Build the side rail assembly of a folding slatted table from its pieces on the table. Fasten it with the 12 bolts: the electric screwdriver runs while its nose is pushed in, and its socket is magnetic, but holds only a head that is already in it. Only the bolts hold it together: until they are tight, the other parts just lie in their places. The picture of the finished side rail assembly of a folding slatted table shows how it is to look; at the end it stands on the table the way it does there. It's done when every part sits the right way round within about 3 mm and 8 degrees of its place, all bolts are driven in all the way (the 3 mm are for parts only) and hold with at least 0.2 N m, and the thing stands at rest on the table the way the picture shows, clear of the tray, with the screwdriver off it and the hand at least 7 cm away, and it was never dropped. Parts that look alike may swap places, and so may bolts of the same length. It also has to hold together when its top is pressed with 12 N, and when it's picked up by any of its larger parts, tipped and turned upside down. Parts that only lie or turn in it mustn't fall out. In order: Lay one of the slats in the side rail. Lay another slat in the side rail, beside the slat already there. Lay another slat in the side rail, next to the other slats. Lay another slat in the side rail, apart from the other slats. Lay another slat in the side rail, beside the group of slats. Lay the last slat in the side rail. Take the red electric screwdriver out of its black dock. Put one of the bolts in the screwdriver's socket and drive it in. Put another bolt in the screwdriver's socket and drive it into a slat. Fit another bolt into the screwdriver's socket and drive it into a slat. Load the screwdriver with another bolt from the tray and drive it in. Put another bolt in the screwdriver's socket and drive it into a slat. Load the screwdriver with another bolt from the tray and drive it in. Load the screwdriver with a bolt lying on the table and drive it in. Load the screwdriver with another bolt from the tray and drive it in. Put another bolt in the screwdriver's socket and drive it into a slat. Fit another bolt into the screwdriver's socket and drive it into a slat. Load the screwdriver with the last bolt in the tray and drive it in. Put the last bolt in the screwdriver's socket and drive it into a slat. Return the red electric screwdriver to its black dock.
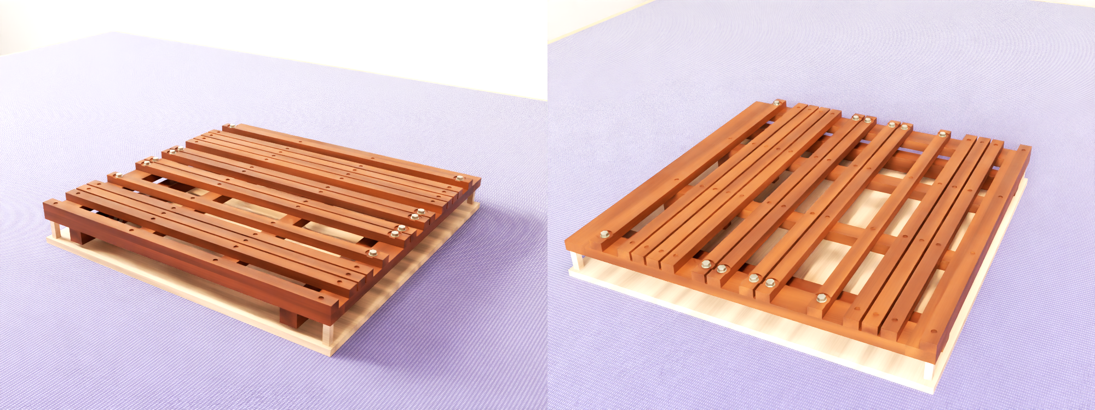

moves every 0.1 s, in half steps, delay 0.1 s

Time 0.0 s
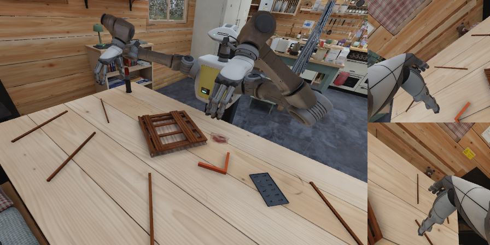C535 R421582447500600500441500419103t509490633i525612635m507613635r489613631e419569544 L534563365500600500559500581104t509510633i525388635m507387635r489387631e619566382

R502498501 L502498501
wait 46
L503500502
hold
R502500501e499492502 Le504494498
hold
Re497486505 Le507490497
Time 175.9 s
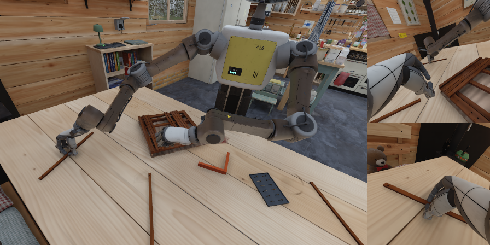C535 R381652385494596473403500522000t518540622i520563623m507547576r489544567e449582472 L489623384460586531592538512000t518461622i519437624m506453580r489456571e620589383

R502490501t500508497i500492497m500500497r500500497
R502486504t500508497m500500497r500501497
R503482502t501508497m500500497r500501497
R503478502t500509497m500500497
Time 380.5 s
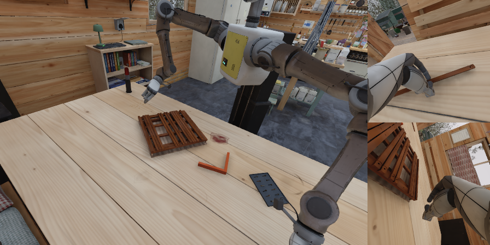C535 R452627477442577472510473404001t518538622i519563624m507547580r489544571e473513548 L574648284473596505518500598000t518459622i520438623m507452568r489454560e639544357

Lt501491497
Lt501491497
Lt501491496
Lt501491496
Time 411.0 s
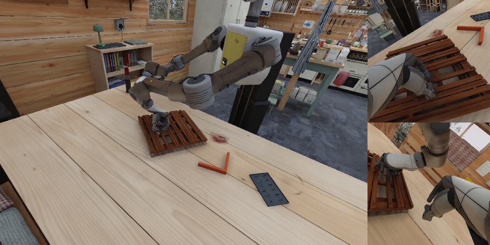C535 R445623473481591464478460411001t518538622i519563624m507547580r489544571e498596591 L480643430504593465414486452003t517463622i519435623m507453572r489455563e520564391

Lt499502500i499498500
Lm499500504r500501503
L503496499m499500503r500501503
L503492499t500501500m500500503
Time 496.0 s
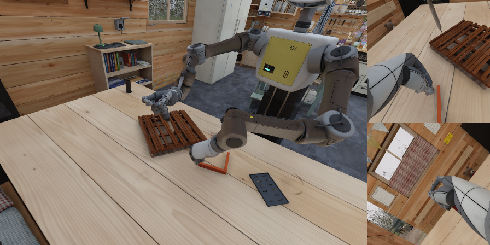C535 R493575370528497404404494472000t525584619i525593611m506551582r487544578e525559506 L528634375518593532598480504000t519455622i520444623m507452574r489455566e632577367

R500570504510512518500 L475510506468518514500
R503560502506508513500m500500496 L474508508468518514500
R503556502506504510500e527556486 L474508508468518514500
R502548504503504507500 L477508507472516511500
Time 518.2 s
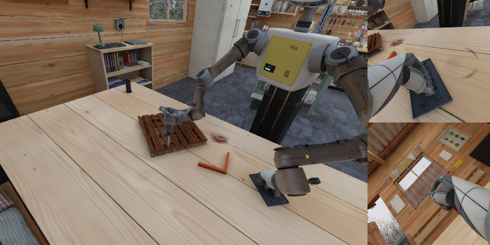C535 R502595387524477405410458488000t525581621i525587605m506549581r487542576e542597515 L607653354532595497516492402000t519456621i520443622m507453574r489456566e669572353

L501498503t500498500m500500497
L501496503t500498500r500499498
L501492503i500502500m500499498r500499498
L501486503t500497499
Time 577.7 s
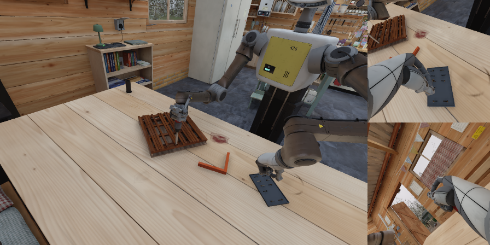C535 R515592395558478422421462452000t525581621i525586604m506547579r488539573e567615509 L597629355537592491556470423000t519456622i520444623m507452569r489454561e675556347

R500492500500506500500 L484462511496462507500t500496498
R500490500499508502500 L484466511498462508500t500495498
R499488502 L484466511499462509500t500495498
R501482503 L485466510502462508500t500495498
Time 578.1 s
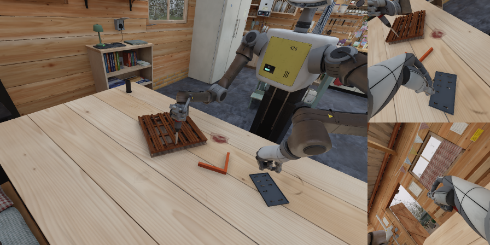C535 R515591395554478419419461456000t525581621i525586604m506547579r488539573e568616509 L593622356534594499577472442000t519456622i520444623m507452569r489454561e681552347

R502478501501500498500 L485466510504462509500t499496498
R502474501498500496500 L482466510503462511500t499496498
R503476502495498492500 L482466510504464512500t499495498e519484500
R504480500493496489500e500496493 L482468510507464511500t500495498
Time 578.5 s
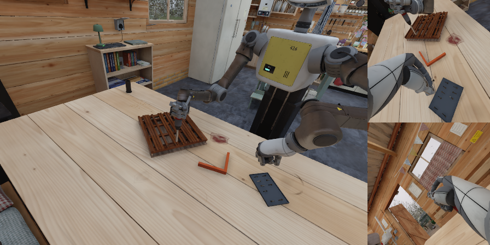C535 R515587394554475419418463457000t525581621i525586604m506547579r488539573e568615509 L589615358526596509591478466000t519456622i520444623m507452569r489454561e686549347

R507484500492496486500 L483472509507464511500t499495498
R508486498490496485500 L482474510509464512500t499495498
R508482498489496484500 L482472510511464513500t499495498
R509484496490496485500 L482474510511464513500t499495498
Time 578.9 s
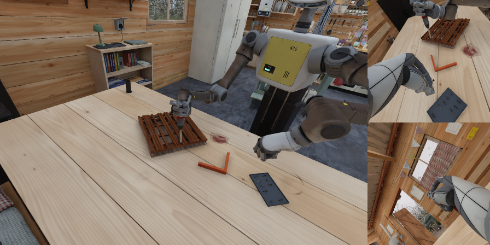C535 R516584394553466423416468456000t525581621i525586604m506547579r488539573e569616507 L585610360516597519598487487000t519456622i520444623m507452569r489454561e690548347

R511486497491496483500 L479478511511466513500t499496498
R511486497491496483500e507496488 L477478512512468514500t499496498
R509486496489496484500e499494495 L478482510513468513500t499495498
R509486496489496484500e493494496 L476484509513470513500t499495498
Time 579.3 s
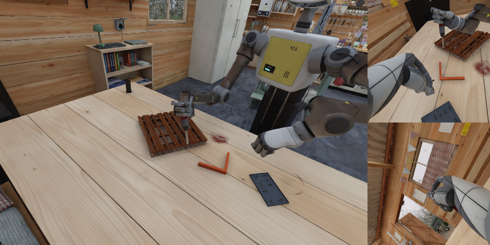C535 R518581393550453428414477455000t525581621i525586604m506547579r488539573e572616505 L579605362498595531599497515000t519456622i520444623m507452569r489454561e694549348

R511486497491494483500e494498499 L476490509512472514500t499495498
R511484497491494483500e499498495 L477492507512472514500t499495498
R511484497490494485500e501496491 L479496508512474514500t499495498
R509484496490496485500e499494490 L478498506512476514500t499495498
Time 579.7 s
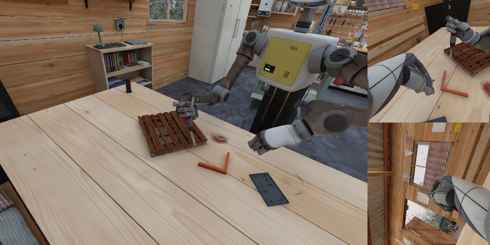C535 R519578392547443432413484454000t525581621i525586604m506547579r488539573e572616505 L574603363484592537594503533000t519456622i520444623m507452569r489454561e695553349

R507484497490496485500 L479504504513476513500t499496498
R507484500490494482500e501496491 L478508501513478513500t499496498
R508482498490494482500e497496493 L481510500513478513500t499495498
R507482500490494485500e494496494 L482512499512478514500t499495498
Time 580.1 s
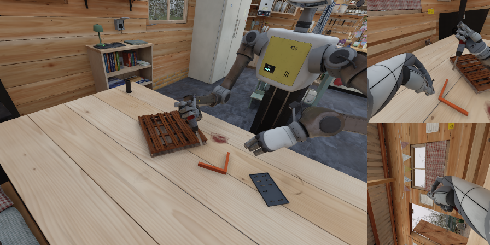C535 R521575391541432439413492451000t525581621i525586604m506547579r488539573e573616504 L568604363467585542586508551000t519456622i520444623m507452569r489454561e696566352

R507480500490494485500e494494494 L485514498512480514500t499495498
R507482500490494482500e494494494 L489516496512482514500t499495498
R507482500490494482500e495494492 L490516494512482514500t499495498
R507484500490494485500e498496492 L490518494513482513500t499496498
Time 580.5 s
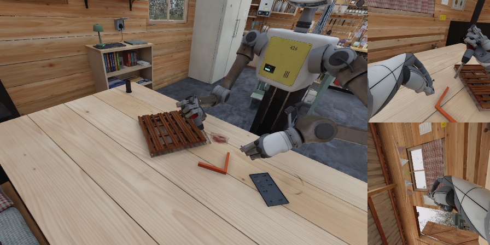C535 R521571390535424445415498448000t525581621i525586604m506547579r488539573e572616503 L565606363455577544578510562000t519455622i520444623m507452569r489454561e697575355

R511486497490494485500e502496489 L490518494513482513500t499496498
R513490498490496485500 L491516492512482514500t499495498
R516498496493496489500e514500488 L492516490512484514500t499495498
R522506494493496491500 L493516491512486512500t499495498
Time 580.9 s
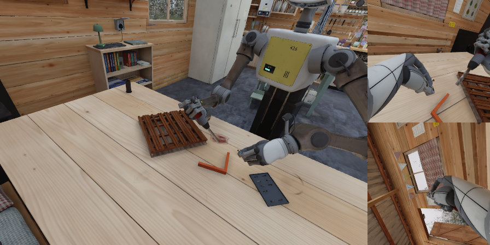C535 R523569389527416453417505444000t525581621i525586604m506547579r488539573e574616501 L561610360440567545567511574000t519456622i520444623m507452569r489454561e697591364

R521512496 L493518489510488511500t499495498
R518512497499500497500e511500493 L492516486508490510500t499495498
R515508498 L491512488505492508500t499495498
R512504500 L491502488502494504500t499496498
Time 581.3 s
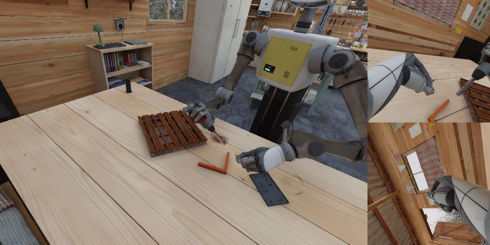C535 R527572388525415454418507443000t525581621i525586604m506547579r488539573e577617500 L559614357432559544560510579000t519455622i520444623m507452569r489454561e696599369

R507502500 L493498491501496503500t499496498
R504500500 L496496495501498503500t499495498
R503498502 L498498499t499495498
R505498503 L498496499t499495498
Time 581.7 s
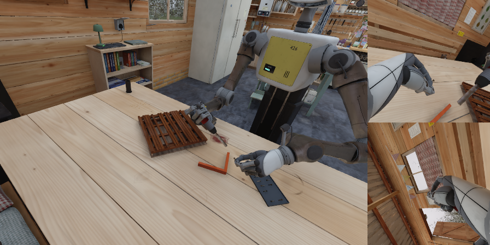C535 R528573387525415454418506443000t525581621i525586604m506547579r488539573e578617500 L558614354430557543558510581000t519455622i520444623m507452569r489454561e695600370

Lt499495498
L500498500t499495498
L502498501t499495498
Lt499495498
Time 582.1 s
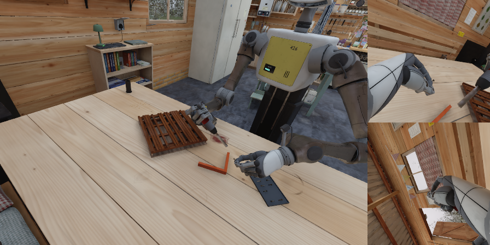C535 R529573387525415454418506443000t525581621i525586604m506547579r488539573e578617500 L558614354430557543558510581000t519455622i520444623m507452569r489454561e694599370

Lt499495498
Lt499495498
Lt499496498
Lt499496498
Lt499495498
Lt499495498
Lt499495498
Lt499495498
Lt499495498
Lt499495498
Lt499495498
Lt499495498
Lt499495498
Lt499495498
Lt499495498
Lt499495498
Lt499495498
Lt499495498
L500498507t499495498
L502502515t499495498
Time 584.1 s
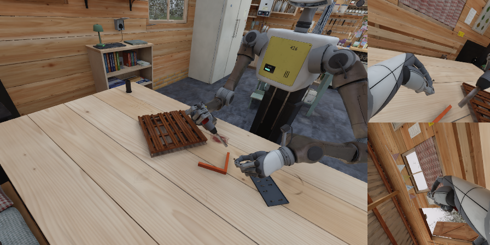C535 R529573387525415454418506443000t525581621i525586604m506547579r488539573e578617500 L558614354430557543558510581000t519455622i520444623m507452569r489454561e695599370

L504506524t499495498
L505508531t499495498
L504510540t499495498
L504512544501502503500t499495498
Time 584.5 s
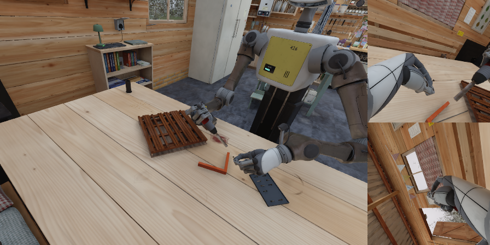C535 R529573387525415454418506443000t525581621i525586604m506547579r488539573e578617500 L558616360430557543558510581000t519455622i520444623m507452569r489454561e695604374

L505514547t499495498
L503512549t499495498
L503510546t499495498
L502510543499502502500t499495498e499518521
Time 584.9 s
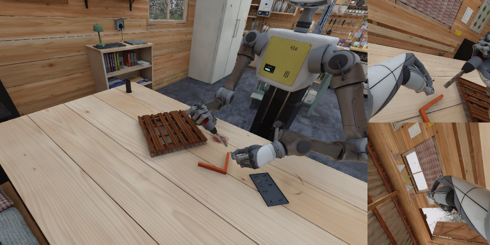C535 R529573387525415454418506443000t525581621i525586604m506547579r488539573e578617500 L559619369430556544558510581000t519455622i520444623m507452569r489454561e696610381

L501508538t499495498
L500506531t499495498
L501502522t499495498
Lt499495498
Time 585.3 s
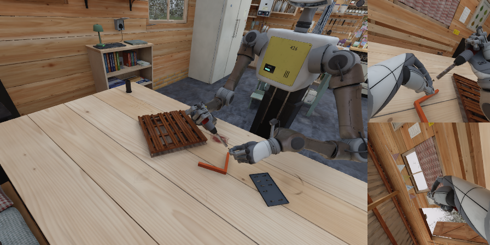C535 R529573387525415454418506443000t525581621i525586604m506547579r488539573e578617500 L559621376430556544559511580000t519455622i520444623m507452569r489454561e696613384

Lt499495497
Lt499495497
Lt499495498
Lt499495498
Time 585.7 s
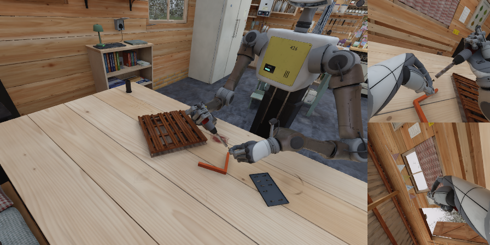C535 R529573387525415454418506443000t525581621i525586604m506547579r488539573e578617500 L559621376430556544559511580000t519456622i520444623m507452569r489454561e696613384

Lt499495498
Lt499495498
Lt499495498
Lt499495498
Lt499495498
Lt499495498
Lt499495498
Lt499495498
Lt499495498
Lt499495498
Lt499495498
Lt499495498
Lt499495498
Lt499495498
Lt499494497i501505497
L498494503t499492496i501507496m500499499
L495492504t499492496r500499499
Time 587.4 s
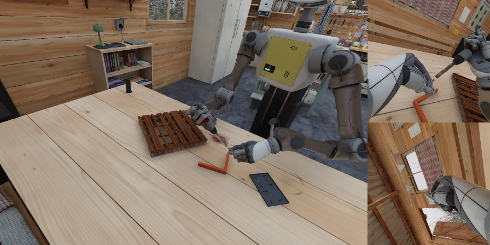C535 R529573387525415454418506443000t525581621i525586604m506547579r488539573e578617500 L559621376430556544559511580000t519455622i520444623m507452569r489454561e696613384

L495492504t499492497
L495494504t499492497
L497494505t499492496
L498492503t499492496
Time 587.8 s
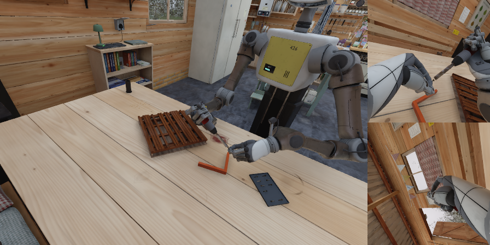C535 R529573387525415454418506443000t525581621i525586604m506547579r488539573e578617500 L558620376430556544559511580000t519455622i520444623m507451568r489453560e694613384

L498494503t499492496
L499496502t499492497
L499496502t499492497
L499496502t499492496
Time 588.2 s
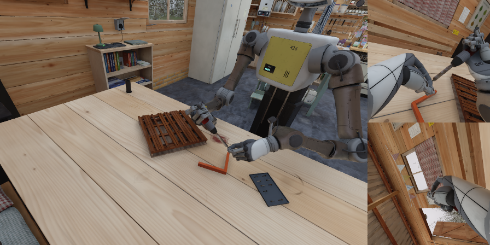C535 R529573387525415454418506443000t525581621i525586604m506547579r488539573e578617500 L557619376430556544559511580000t519455622i520444623m507451568r489453560e694613384

L497496501t499492496
Lt499492496
L499496502503496499500t499492496
L499496502505492496500t499492496
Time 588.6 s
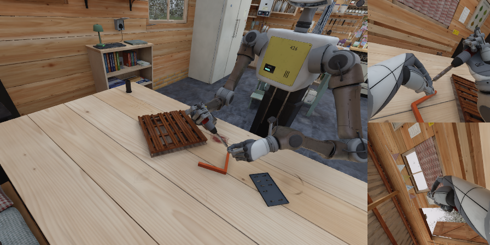C535 R529573387525415454418506443000t525581621i525586604m506547579r488539573e578617500 L557619376430556544559511580000t519455622i520444623m507451568r489453560e693613384

L500496504509488493500t499492497
L501496505510486494500t499492496
L503498507511484493500t499492497
L502498508511484493500t499492497
